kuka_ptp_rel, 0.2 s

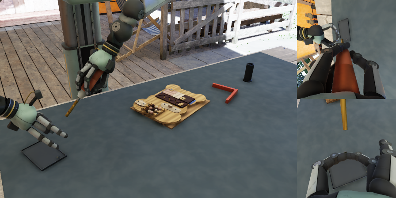R joints 52 50 -70 51 -72 34 83, 521 -344 102, 0 71 -71, 100 0 0, 0, tips 0 -7 128, 23 86 141, 0 6 130, -23 86 141. L joints 74 6 -93 78 -46 -1 67, 522 -207 213, 1 -61 -79, -2 79 -61, 27, tips 0 15 144, 23 0 146, 0 -30 147, -23 -1 146. Torso joints 850. Base. Camera 1332 -454 644, -74 45 -50, 52 85 0

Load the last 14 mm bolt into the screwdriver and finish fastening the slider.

R: PTP_REL {A1 -0.01, A2 0.00, A3 0.03, A4 0.05, A5 0.01, A6 -0.05, A7 0.05}
L: PTP_REL {A1 -1.33, A2 -2.84, A3 -0.38, A4 -3.76, A5 1.47, A6 0.36, A7 -1.29}
L: GRIP(12.0)
